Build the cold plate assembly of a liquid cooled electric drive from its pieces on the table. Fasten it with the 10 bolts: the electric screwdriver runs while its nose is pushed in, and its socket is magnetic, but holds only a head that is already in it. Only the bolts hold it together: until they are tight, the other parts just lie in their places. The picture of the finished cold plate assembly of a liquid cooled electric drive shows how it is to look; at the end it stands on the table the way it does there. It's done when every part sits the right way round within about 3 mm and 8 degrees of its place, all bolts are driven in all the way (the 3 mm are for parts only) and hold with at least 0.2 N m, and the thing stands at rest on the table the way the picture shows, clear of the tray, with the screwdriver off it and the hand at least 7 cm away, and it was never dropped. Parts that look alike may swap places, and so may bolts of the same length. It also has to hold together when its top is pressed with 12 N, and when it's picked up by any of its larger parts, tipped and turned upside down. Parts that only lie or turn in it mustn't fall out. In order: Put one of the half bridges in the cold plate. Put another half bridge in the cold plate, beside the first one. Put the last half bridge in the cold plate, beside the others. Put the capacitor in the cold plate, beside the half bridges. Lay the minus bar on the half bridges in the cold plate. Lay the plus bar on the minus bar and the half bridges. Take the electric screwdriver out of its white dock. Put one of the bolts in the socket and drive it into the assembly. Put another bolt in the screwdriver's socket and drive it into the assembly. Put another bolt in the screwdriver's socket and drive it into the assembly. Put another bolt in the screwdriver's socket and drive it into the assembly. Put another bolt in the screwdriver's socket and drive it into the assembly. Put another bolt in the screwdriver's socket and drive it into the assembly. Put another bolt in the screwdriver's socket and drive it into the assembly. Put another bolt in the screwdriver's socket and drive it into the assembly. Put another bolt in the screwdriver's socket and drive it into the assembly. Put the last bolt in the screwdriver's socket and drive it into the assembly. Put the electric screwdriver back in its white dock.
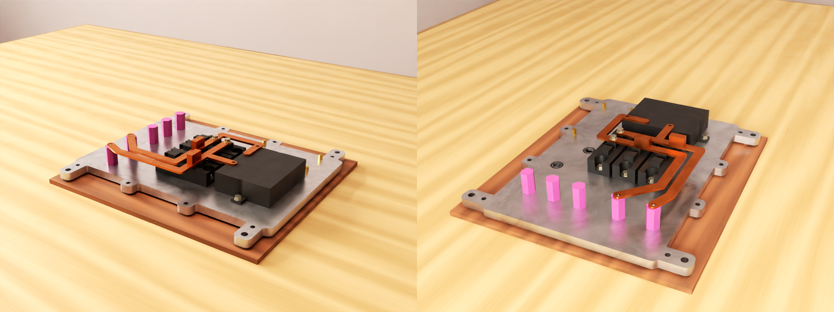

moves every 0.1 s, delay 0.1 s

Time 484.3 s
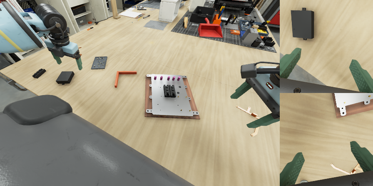C552 R579574290500600500506500600091e620525225 L399588365475597506597525501095e369538300 E528552

L450508515509473503500
R500500500 L450507516509473503503
L450508516510473503500
L450508515510474503496
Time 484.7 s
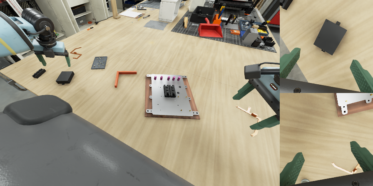C552 R579574289500600500506500600091e620525225 L377591372468594507586526543098e367540297 E528552

L450508515511474503500
L450508516511474503500
L450509516512474503500
L450509515512474503500
